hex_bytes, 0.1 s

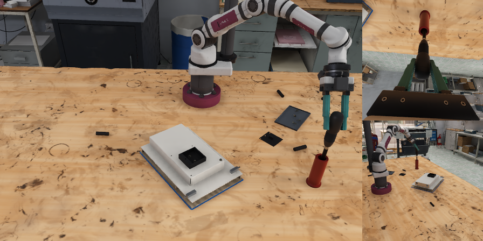R 439 576 754, -2 82 -58, 100 0 -4, 36. Camera 815, 0 60 80, 100 0 0

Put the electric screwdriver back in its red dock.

85080386F800800800FD9
